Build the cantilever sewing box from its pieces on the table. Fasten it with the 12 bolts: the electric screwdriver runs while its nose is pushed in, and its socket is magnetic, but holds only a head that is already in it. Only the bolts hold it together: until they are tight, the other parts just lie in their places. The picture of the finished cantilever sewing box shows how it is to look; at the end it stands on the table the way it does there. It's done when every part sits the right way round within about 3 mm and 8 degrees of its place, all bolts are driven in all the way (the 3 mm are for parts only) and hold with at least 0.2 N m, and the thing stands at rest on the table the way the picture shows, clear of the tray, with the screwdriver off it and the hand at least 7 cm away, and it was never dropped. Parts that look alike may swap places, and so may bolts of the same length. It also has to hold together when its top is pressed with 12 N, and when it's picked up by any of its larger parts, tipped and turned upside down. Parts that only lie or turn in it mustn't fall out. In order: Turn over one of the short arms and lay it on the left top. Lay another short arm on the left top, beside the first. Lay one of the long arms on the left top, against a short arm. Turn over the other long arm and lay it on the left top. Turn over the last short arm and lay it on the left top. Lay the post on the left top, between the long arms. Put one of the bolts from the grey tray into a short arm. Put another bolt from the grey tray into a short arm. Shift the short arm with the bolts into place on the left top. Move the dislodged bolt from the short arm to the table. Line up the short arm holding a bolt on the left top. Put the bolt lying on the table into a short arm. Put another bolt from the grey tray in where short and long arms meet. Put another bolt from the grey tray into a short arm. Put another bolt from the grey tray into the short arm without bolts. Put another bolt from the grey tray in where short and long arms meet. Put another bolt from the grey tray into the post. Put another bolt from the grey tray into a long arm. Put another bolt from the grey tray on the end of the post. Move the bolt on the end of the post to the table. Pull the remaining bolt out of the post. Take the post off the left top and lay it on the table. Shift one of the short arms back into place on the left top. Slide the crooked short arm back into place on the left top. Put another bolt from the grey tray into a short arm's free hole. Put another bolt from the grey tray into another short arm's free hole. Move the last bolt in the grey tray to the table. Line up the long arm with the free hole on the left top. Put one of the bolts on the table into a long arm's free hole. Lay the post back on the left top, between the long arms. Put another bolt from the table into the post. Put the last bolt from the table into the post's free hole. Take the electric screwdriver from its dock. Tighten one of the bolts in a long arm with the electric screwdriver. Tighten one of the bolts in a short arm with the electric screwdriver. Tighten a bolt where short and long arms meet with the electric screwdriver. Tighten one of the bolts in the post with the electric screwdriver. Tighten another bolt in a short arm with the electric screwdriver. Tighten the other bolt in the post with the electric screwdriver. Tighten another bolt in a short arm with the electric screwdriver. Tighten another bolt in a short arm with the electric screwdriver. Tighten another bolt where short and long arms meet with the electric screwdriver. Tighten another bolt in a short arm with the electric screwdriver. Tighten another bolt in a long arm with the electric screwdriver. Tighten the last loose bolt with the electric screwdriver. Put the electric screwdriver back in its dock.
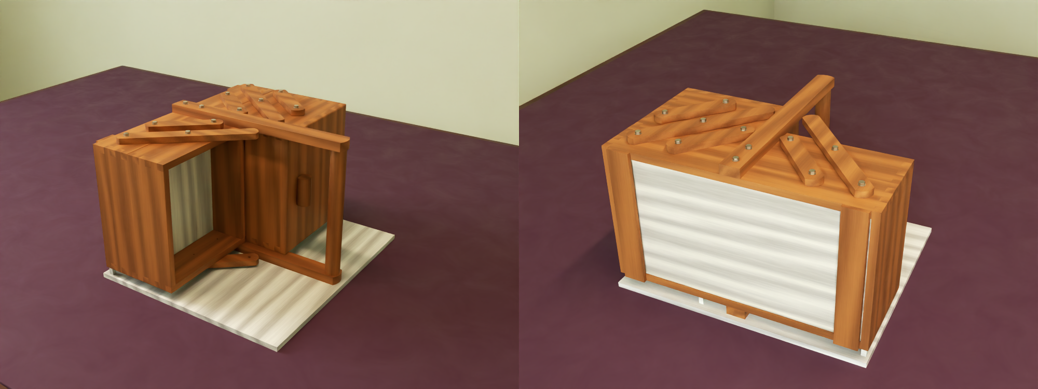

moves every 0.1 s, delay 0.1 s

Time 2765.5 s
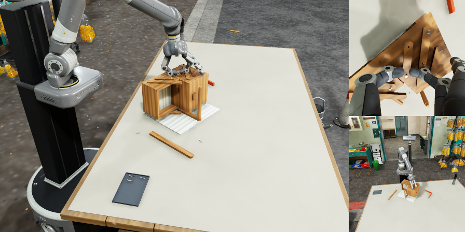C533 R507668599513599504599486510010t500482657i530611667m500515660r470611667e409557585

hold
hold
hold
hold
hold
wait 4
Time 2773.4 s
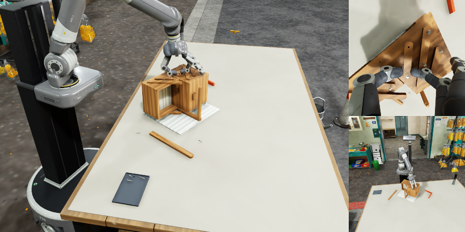C533 R507668599513599504599486510016t500479657i530611667m500518660r470611667e409557585

hold
hold
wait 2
Rt500500501i500506496m500501500r500506497
Rr500506496
Ri500506496r500505496
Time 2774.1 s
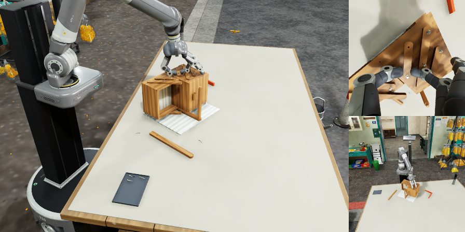C533 R507668599513599504599486510015t500480657i530613665m500518660r470613665e409557585

Rt500499501r500502498
hold
hold
hold
hold
hold
hold
hold
hold
Rt500498501
hold
hold
hold
hold
hold
hold
hold
hold
hold
hold
hold
hold
hold
hold
hold
hold
hold
Rt500498501
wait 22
Rt500499501
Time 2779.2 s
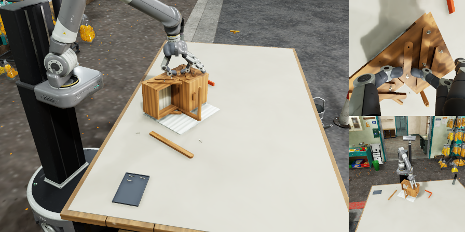C533 R507667599513599504599486510017t500479658i530619662m500519660r470619661e409557585

hold
hold
hold
hold
Rt500500501
hold
hold
hold
R500501500
hold
hold
hold
hold
hold
hold
Rt500499500r500501500
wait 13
Rt500500501
hold
hold
hold
hold
hold
hold
Rt500499500
Rt500499500
Rt500499500
Rt500500499
Rt500500501
Rt500500501
Rt500500501
hold
hold
hold
hold
hold
hold
hold
hold
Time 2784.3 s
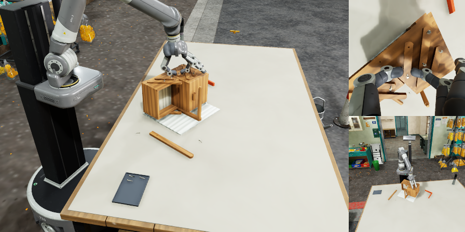C533 R507668599513599504599486510017t500479658i530619662m500519660r470620661e409557585

hold
hold
hold
hold
hold
hold
hold
hold
hold
hold
hold
hold
hold
hold
hold
Rt500499500
hold
hold
hold
hold
hold
hold
hold
hold
hold
Rt500500501
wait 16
R500500500
R500497500
R500493500t500499500
R500489500t500500499i500503498r500502498
R500488500i500504497r500503497
